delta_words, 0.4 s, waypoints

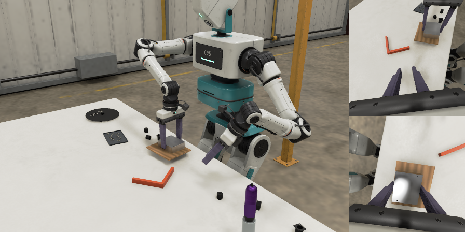R -25 694 1388, 0 100 1, -75 1 -66, 82. L 118 638 1135, -53 81 25, 43 -1 91, 35. Base. Camera 751, -1 38 93, 100 2 0

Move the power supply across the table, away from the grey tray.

R right 20 down 20 away 2 cw 8 close 10 L right 0 B500500500
